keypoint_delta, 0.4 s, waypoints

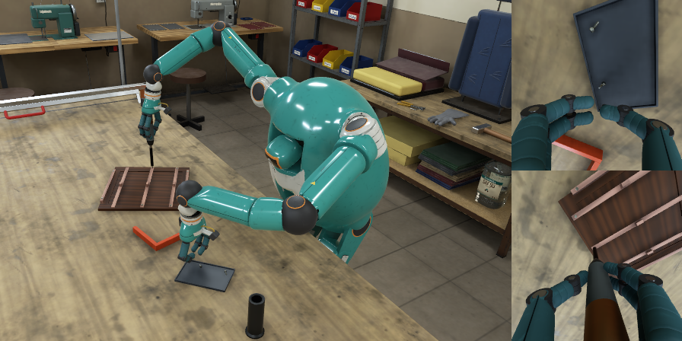R -372 727 1646, -10 99 -2, -39 -6 -92, 19, tips 0 -18 143, 12 17 145, -12 19 145. L -138 856 1080, 2 99 17, -50 16 -85, 7, tips 0 13 129, 12 -12 131, -12 -11 131. Base. Camera 890, 2 47 88, 100 -5 0

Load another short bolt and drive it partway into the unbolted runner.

R500501500493500486505501513t500526487i500477490m500478491 L500500500502499504498501496t500500500i500500500m500501500 B500500500
